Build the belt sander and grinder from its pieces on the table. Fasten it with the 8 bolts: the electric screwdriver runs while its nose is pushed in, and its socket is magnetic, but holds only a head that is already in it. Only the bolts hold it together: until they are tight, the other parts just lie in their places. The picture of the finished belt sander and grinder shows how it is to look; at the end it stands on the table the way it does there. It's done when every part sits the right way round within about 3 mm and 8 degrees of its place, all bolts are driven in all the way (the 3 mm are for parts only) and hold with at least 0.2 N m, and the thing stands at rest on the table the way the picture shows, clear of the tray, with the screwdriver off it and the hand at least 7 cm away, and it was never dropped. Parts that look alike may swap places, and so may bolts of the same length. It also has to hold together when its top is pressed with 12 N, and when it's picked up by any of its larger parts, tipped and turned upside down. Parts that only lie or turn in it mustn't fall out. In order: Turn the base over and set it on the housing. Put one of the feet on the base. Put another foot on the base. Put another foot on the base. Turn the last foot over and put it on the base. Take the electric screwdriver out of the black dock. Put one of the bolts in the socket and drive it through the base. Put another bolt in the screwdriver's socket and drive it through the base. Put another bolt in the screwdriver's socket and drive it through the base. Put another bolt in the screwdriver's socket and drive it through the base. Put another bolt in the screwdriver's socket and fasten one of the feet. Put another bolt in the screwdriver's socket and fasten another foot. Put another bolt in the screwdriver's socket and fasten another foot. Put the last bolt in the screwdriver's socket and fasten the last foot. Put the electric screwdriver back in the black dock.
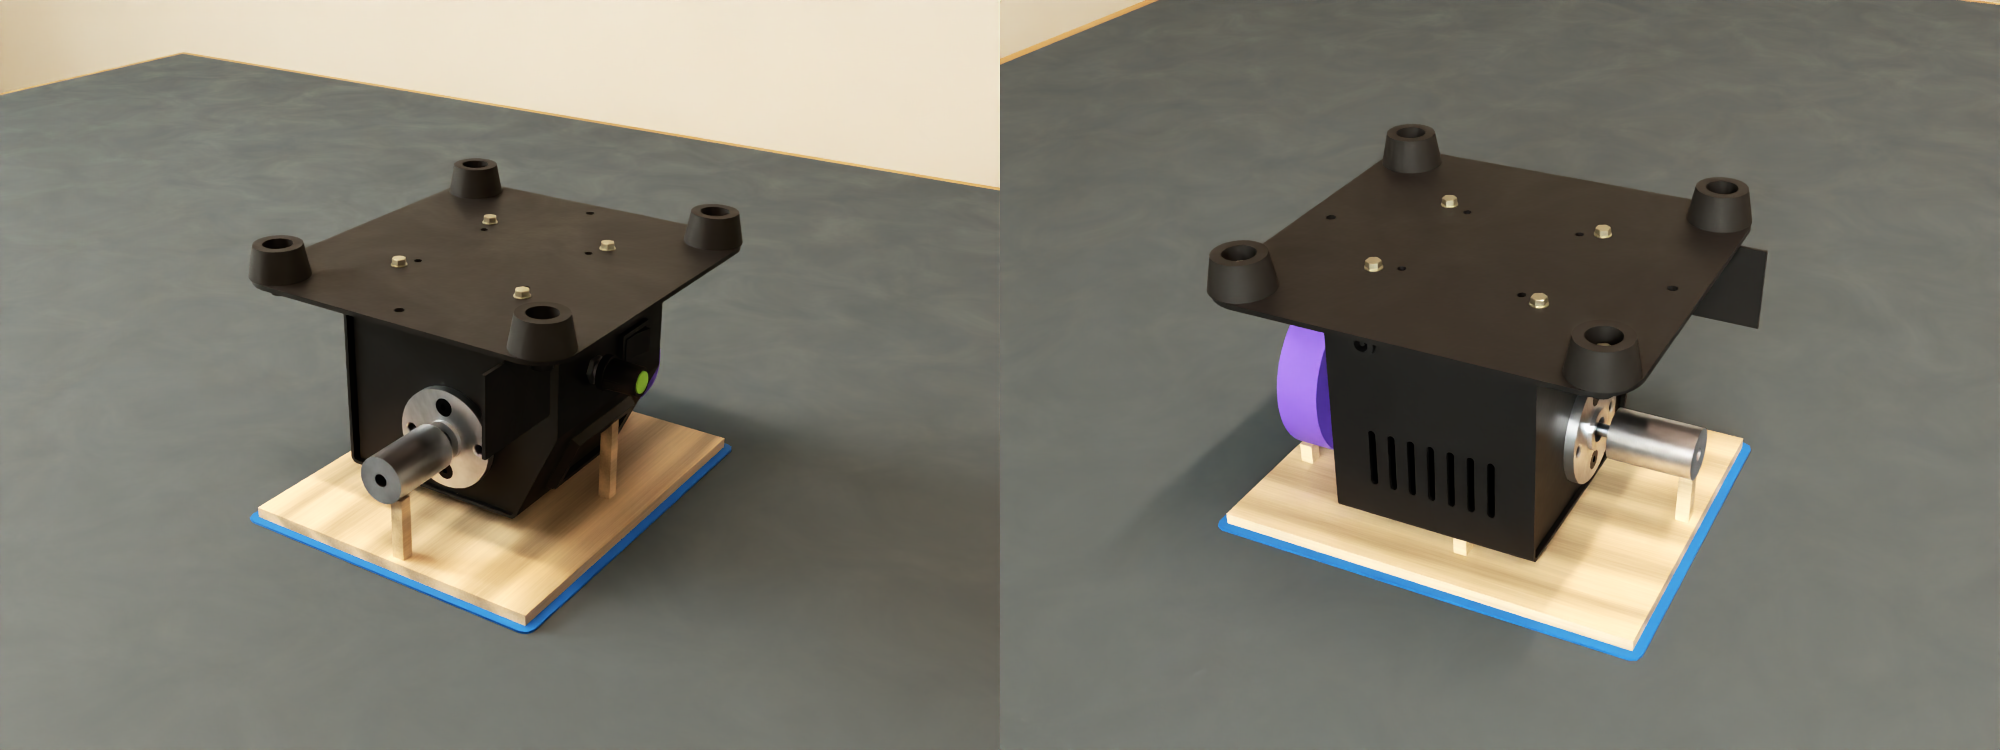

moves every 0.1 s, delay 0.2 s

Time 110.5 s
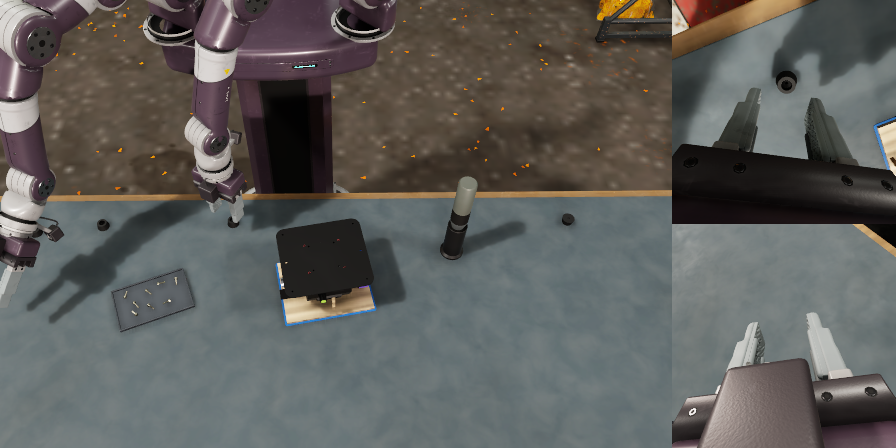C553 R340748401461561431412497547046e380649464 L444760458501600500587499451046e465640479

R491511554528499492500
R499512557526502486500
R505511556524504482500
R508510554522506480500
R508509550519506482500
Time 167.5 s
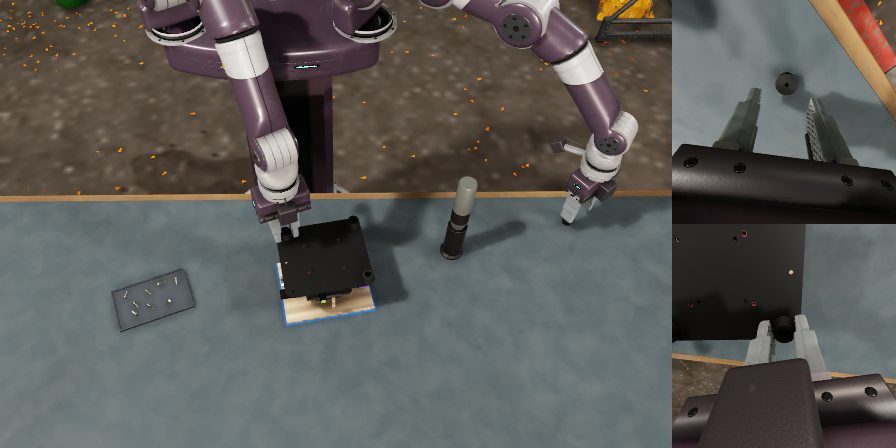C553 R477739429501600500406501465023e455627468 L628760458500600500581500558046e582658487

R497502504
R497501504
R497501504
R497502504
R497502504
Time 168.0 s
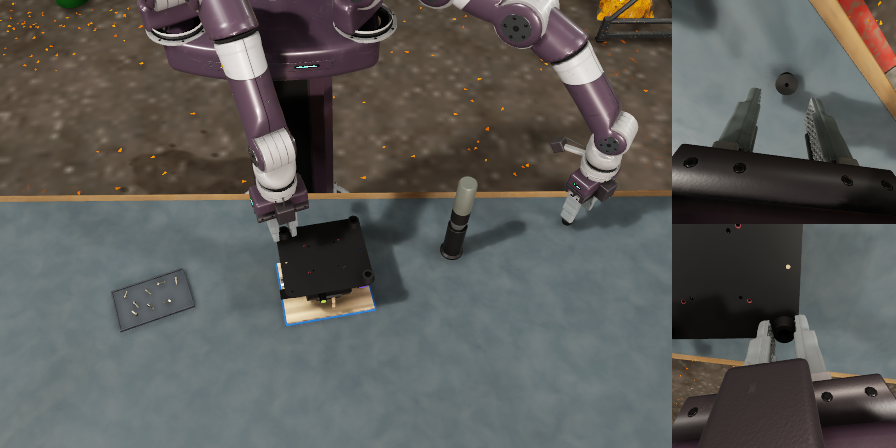C553 R476740431501600500406501465023e455627468 L628760458500600500581500558046e582658487

R498502503
R498503503
hold
R499501501
hold
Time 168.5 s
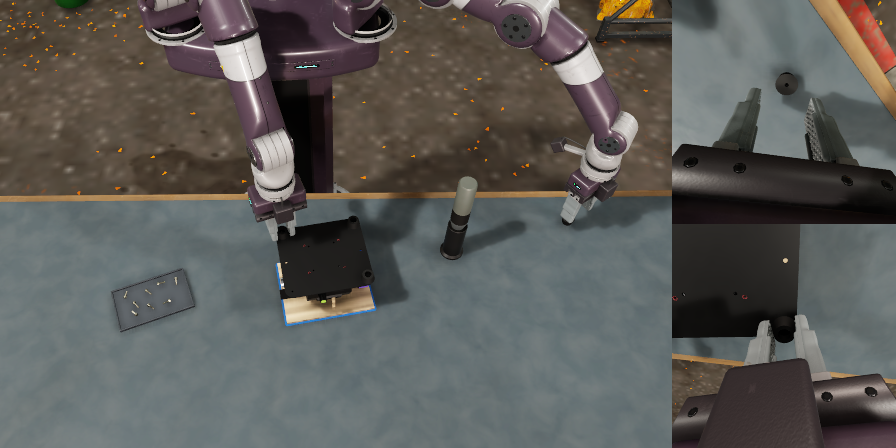C553 R475742432501600500406501465023e455628468 L628760458500600500581500558046e582658487

R499500501
R499500501
R499501501
R499501501
hold
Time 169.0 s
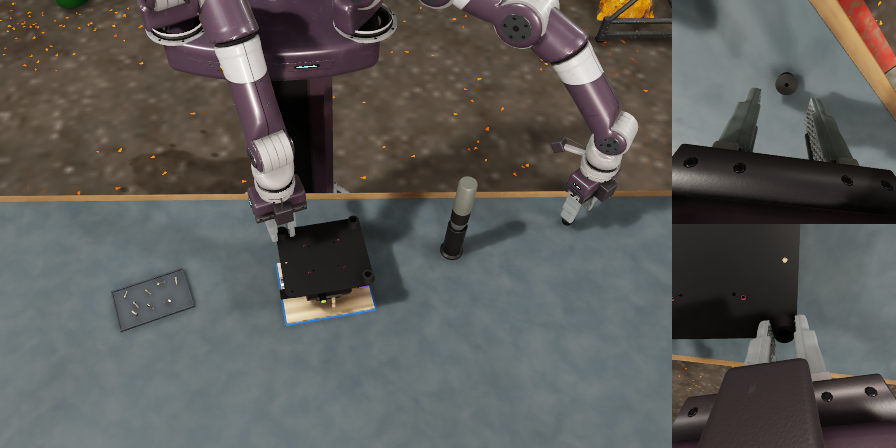C553 R475743432501600500406501465023e455628467 L628760458500600500581500558046e582658487

R499499501
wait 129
R499499501500500500515 L499501502500500500490
R499499501500500500513 L498509505
L497514507
L497514506
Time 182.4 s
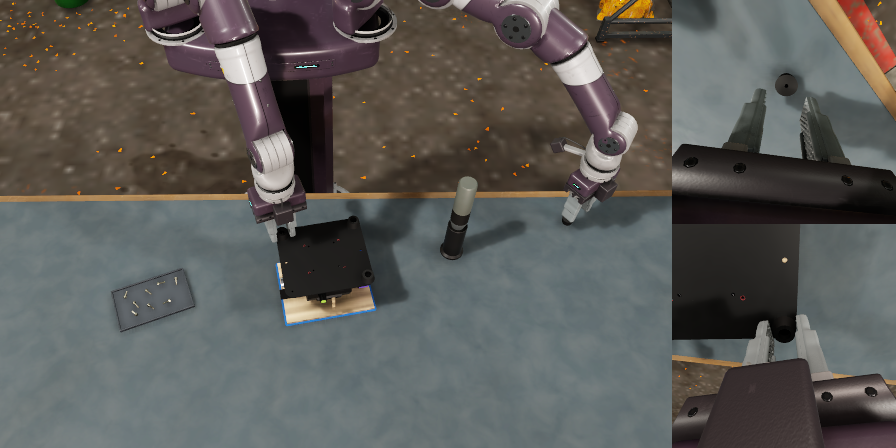C553 R475743432500600500406500465037e455628467 L628761458500600500581500558036e582659487

L497512503
L498511501
L499508501
L500503501
L499500501500500500487
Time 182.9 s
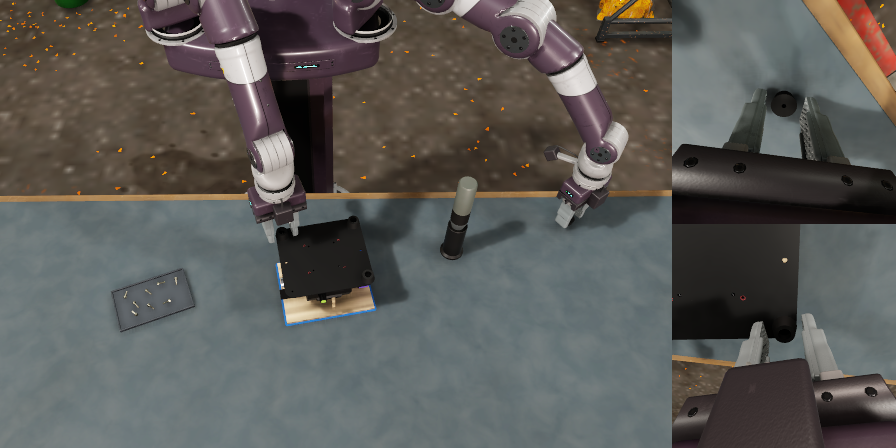C553 R475743432500600500406500465036e455628467 L627769460500600501581500558036e582664487

hold
hold
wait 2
L499499501500500499497
hold
hold
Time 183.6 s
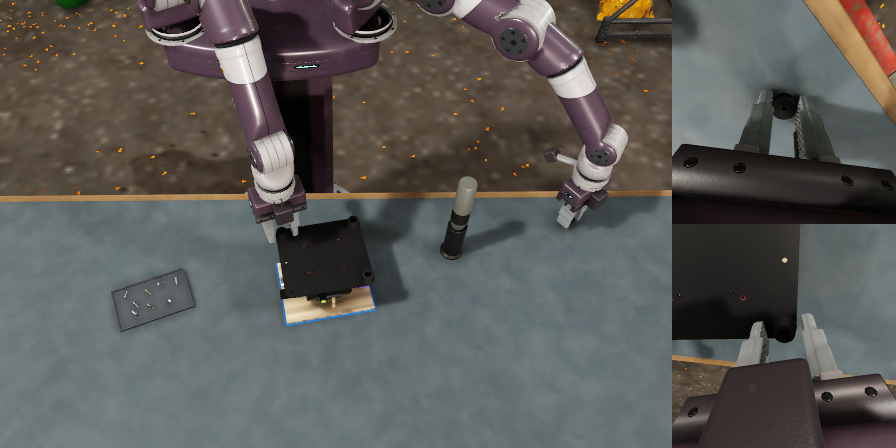C553 R475743432500600500406500465036e455628467 L627769460500600501581500558025e583666487

L499494501
L499483500499500500500
L500471496498501497500
R499499501 L504460489495502491500
L506454481492503486500
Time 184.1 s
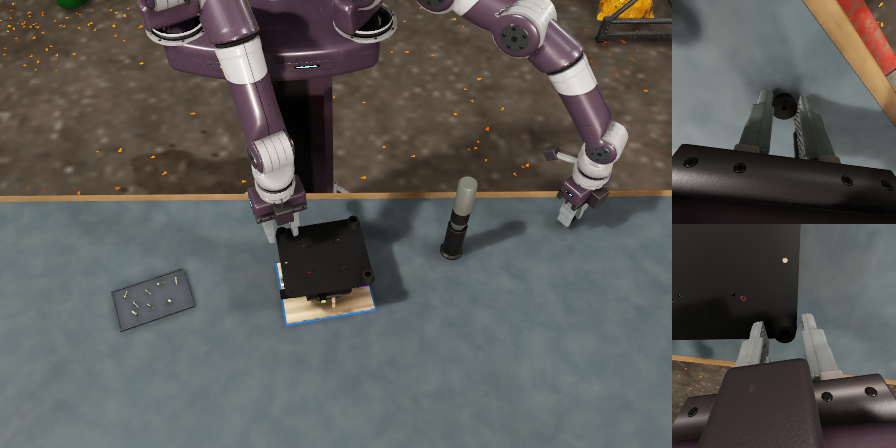C553 R475743432500600500406500465036e455628467 L627767460500600500581500558025e582662487

L507452476489503484500
L507452473488504483500
L506453471487505482500
L503455469485504481500
L499456467483503481500
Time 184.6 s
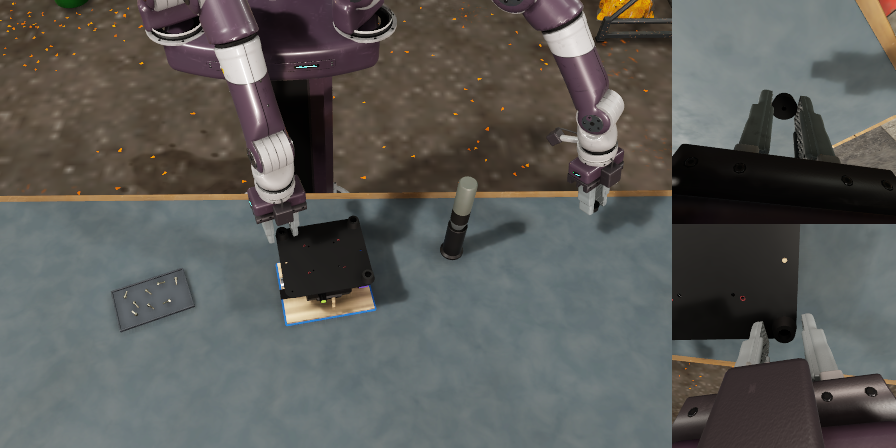C553 R475743432500600500406500465036e455628467 L630743449525595484583487554025e575639487

L494457466481500483500
L489458465477496487500
L481461465475496493500
L471468467477502499500
L462474469481507504500
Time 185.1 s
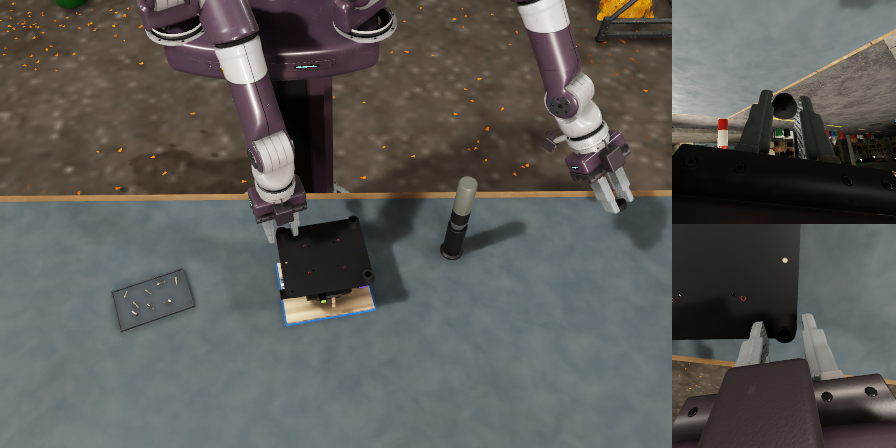C553 R475743432500600500406500465036e455628467 L630720431553572455578480560025e564626487

L457479471484510507500
L454483472486512508500
L451486474488513509500
R499495500 L449487476489513511500
R499485498498501499500 L448486479490513511500
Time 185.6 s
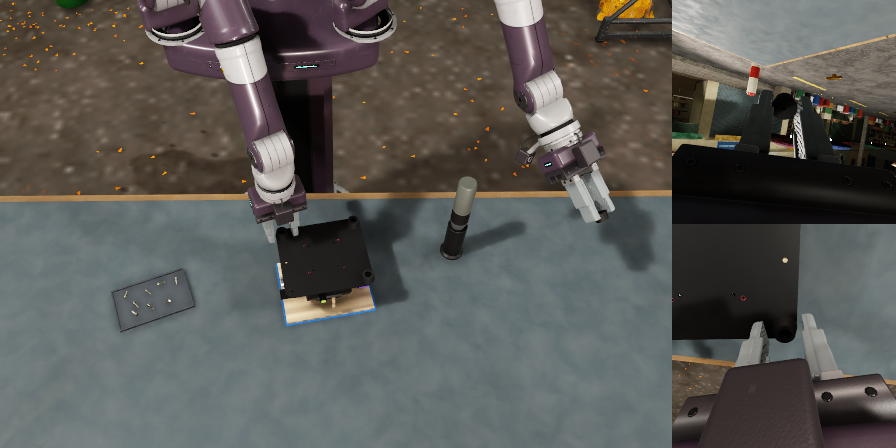C553 R475743432500600500406500465036e455628467 L610706414543554428584505554025e556620486

R498478490494502497500 L447487483491514512500
R497477475485503493500 L445488488491514513500
R496478461478504489500 L445490490492514513500
R494479457475505488500 L447492493494514513500
R493481458475506489504e485500508 L450494495496513512500
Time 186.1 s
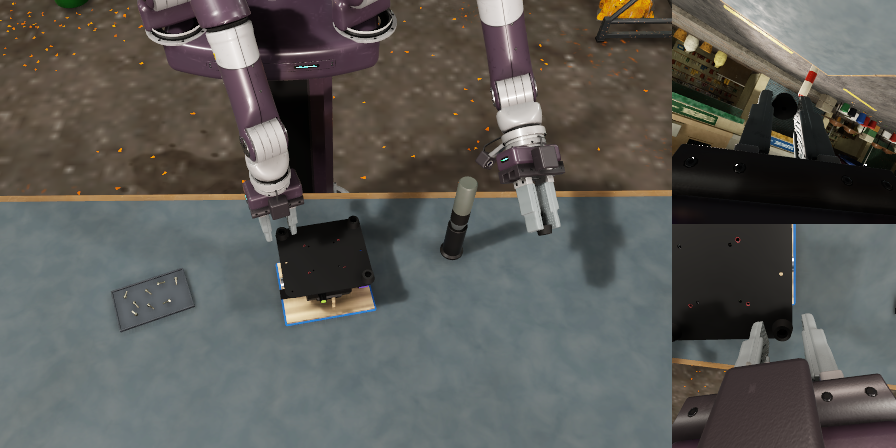C553 R475735427506599489406502467036e452622470 L582699403513545412590531529025e550616485

R495484467480505490500e483513517 L459496498497511510500e497500493
R494487476484505492500e482523525 L466497501498510509500
R493488478485505493500e482529528 L471497501498509508500e499501494
R491489479485506492500e482534529 L468497503498509508500
R488486476484509487500e481537528 L457496505499512511500e496500492
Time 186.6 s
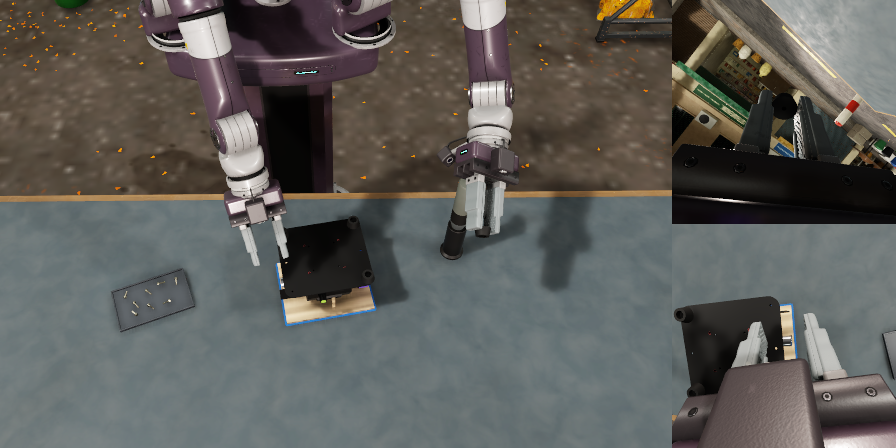C553 R473726407521585451404509475040e443625477 L557696400486538408586551508025e546615483

R487485479484510482500e484524516 L449497508499514513500
R494482490488504479500 L451497510500514513500
R501485500492498478500 L455499512501514513500
R508485512496492476500 L454499515502515513500
R511483522500488474500 L450500519503516514500
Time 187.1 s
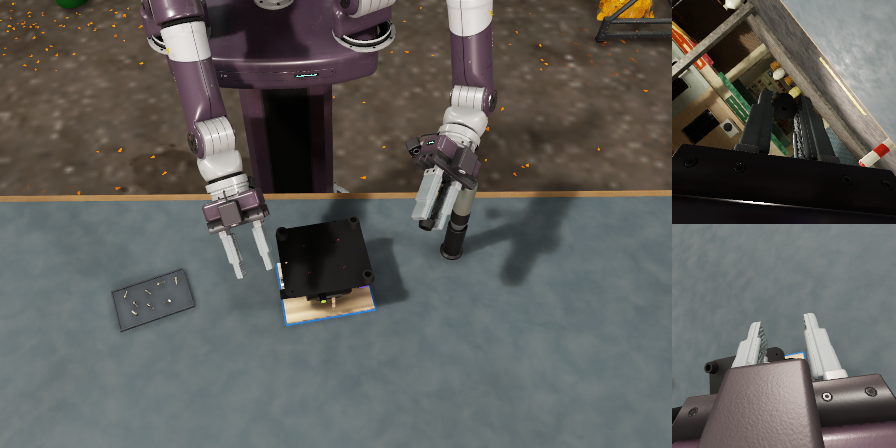C553 R468719396533561428406529482040e434636486 L535694403460530414573568490025e544615480

R511484530504486474500 L448502522505518515500
R510486535507484474500 L449505525506519515500
R507488538510483474500 L452506528507519514500
R502489542512483476500 L454505531508520513500
R498490545514483478500 L455506535509520513500
